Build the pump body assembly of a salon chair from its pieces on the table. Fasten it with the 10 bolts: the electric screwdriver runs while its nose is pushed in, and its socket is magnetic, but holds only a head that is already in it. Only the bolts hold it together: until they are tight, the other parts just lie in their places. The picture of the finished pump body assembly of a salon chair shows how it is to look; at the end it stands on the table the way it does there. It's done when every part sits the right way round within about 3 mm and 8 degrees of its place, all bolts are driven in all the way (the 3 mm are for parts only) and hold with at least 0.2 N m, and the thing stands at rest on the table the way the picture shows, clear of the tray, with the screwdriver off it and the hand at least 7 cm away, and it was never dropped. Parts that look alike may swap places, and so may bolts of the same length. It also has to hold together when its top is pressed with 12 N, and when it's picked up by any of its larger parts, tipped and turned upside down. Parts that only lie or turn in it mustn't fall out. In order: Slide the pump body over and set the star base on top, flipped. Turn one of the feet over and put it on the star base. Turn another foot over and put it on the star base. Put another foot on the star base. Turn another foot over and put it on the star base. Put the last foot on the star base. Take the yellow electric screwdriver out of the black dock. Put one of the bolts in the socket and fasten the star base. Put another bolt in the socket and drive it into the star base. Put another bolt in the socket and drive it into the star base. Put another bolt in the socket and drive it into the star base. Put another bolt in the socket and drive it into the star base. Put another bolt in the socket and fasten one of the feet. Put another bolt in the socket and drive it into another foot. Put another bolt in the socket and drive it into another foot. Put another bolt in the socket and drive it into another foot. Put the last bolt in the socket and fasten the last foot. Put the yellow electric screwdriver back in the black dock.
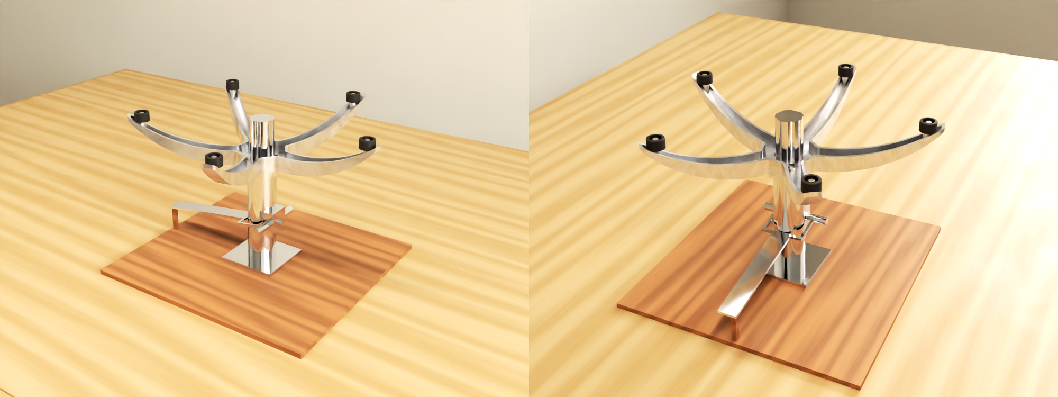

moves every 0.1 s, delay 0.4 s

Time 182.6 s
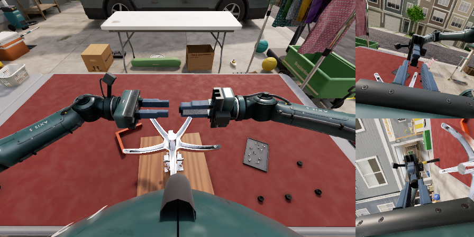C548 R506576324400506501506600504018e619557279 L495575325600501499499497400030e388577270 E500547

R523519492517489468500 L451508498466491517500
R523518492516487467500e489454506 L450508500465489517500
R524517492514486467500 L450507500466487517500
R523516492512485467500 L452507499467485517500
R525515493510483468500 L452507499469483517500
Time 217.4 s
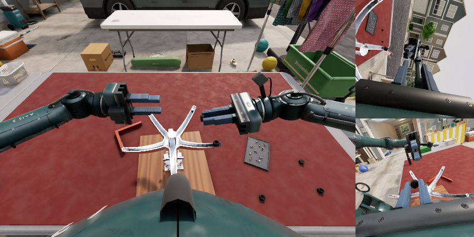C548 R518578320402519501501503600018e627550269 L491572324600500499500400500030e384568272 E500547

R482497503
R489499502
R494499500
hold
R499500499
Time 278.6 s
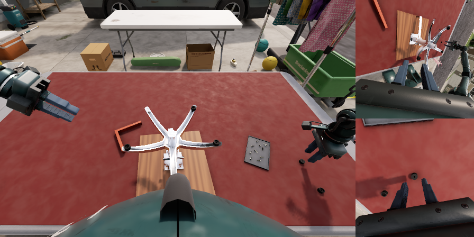C548 R633640323500600500527500596032e632547259 L431580322571571499571429499030e370541251 E500547

R500515500 L534495501500500487500
R500515500 L542493502500500483500
R499513501e497502507 L547492501500500481500
R499510501 L547492501500500480500e505507515
R500507501 L548492502500500479500
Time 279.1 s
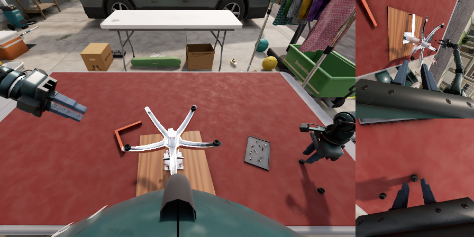C548 R633644323500600500527500596028e632548260 L439579323578563499563422499030e370542252 E500547

R500505500 L549490504500500479500
R500504500 L548492503500500480500
L545492503500500482500
R500500500500500500485 L542493502500499484500
L538494501500499487500
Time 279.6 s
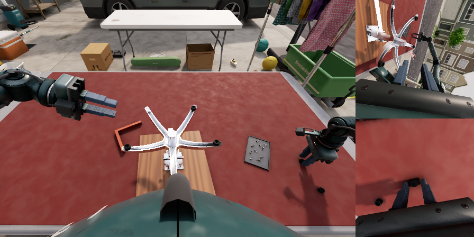C548 R633650323500600500527500596028e630549264 L463575324595532499532405500030e372545260 E500547

L530496500500500491500
L521497500500500494500e508508511
L513499500
L508500500
R500499500 L505500500
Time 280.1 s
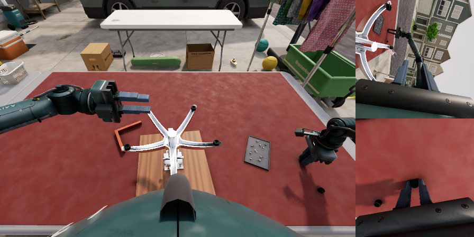C548 R633650324500600500527500596018e630550264 L486571324600504499504400500030e379556271 E500547

R500497500
R498492500500500501500
R494488500500500502500
R486484499500500504500
R478480500500499507500
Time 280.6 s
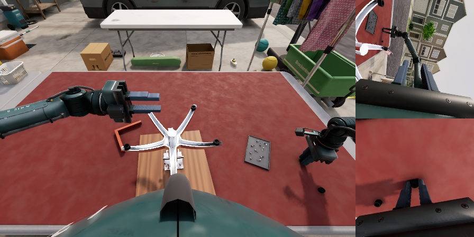C548 R633649324500600500527500596018e630550264 L491570324600500499500400501030e382558274 E500547

R468476500501498511500
R461474500501498514500
R456474500500498516500
R453475501500497517500
R450474501501497517500
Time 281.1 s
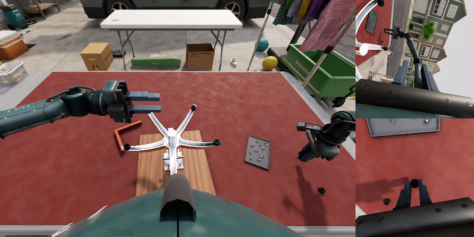C548 R626641324492600500526502597018e632547261 L491570324600500499500400501030e382558275 E500547

R449472499501497518500
R448471498501497518500
R448471499501497518500
R448471500502498518500e500497502
R449470499502498518500
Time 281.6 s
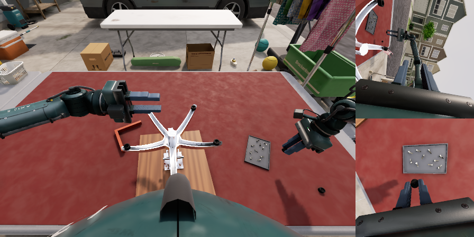C548 R602628324464593501520507598018e633545257 L491570324600500499500400501030e382558274 E500547

R449470499502498518500
R450471500502497518500
R451472501502498518500
R452473502502498518500
R451473501502498518500
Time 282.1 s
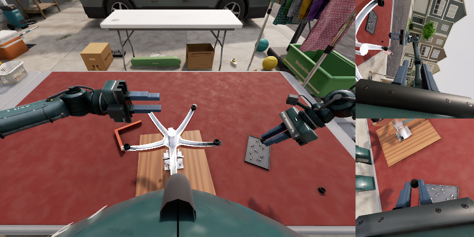C548 R575611323437577501513509599018e633544256 L491570324600500499500400501030e382558275 E500547

R452472501503499518500
R452470500503499518500e494505513
R452470500503499518500
R452469501503499518500
R452469501503499518500
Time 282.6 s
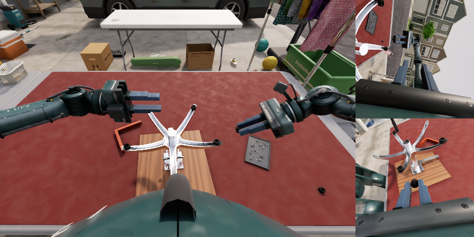C548 R549597324415553501506508599018e632546261 L491570324600500499500400501030e382558275 E500547

R453469501503499518500
R453472501503500517500
R456476500502500514500e483516520
R460480498502500512500
R466485498502500509500
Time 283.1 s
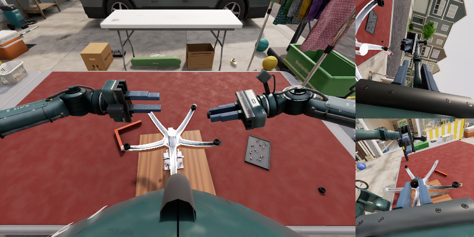C548 R523580325403523501502504600018e627550269 L491570324600500499500400501030e382558275 E500547

R474491498501500506500
R482494499
R490498500500500501500
R495500500
hold
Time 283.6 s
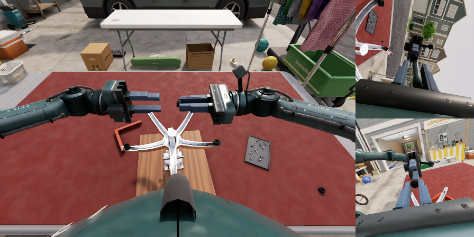C548 R502570324400502501501500600018e618560279 L491570324600500499500400501030e382558275 E500547

hold
hold
hold
R500500500
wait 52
L502500500
L505499500
L510498499
L512498499500500500496
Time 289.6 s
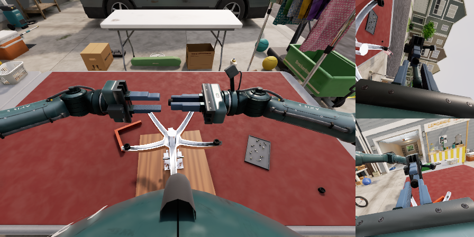C548 R498569324400500501501500600018e615562282 L491570324600500499500400501030e382558275 E500547

L512499500
L510500500
L507500500
L504500500
hold
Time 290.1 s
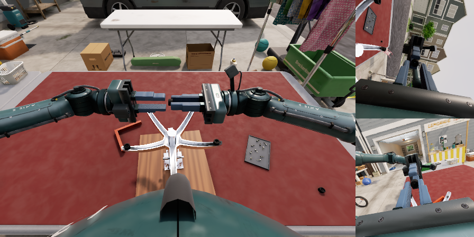C548 R498569324400500501501500600018e615562282 L495569324600500499500400501026e384558276 E500547

hold
L500500500500500500488
hold
hold
hold
hold
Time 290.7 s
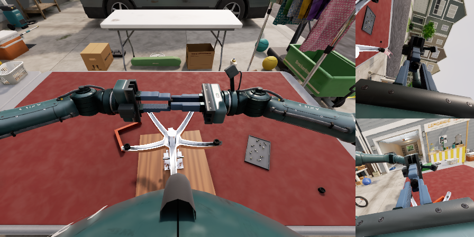C548 R498569324400500501501500600018e615562282 L498569324600500499500400501026e385559278 E500547

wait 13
R500500500500500500515
R500500500500500500512
hold
hold
hold
hold
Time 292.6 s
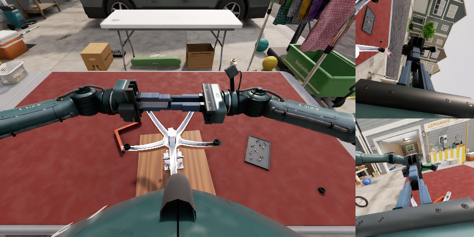C548 R498569324400500501501500600020e615562282 L498569324600500499500400501018e385559278 E500547

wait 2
R500500500500500500505
R502500500 L498500500
R505500500 L495500500
R510501499500500500497 L492501501500500502500
R515502499500500499500 L490503504499500505500
R522506498499500496500 L489507508498500511500
R528510497499500493500e516483486 L488511510496499518500
